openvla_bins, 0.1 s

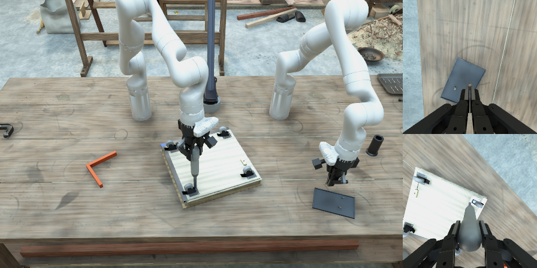R -23 61 1129, 3 74 67, -72 48 -50, 34. L 459 164 1193, -3 71 70, -12 -70 70, 1. Camera 1812, 0 -73 -69

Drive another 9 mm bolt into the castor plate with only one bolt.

128 128 128 128 128 128 73 120 123 127 128 122 137 0
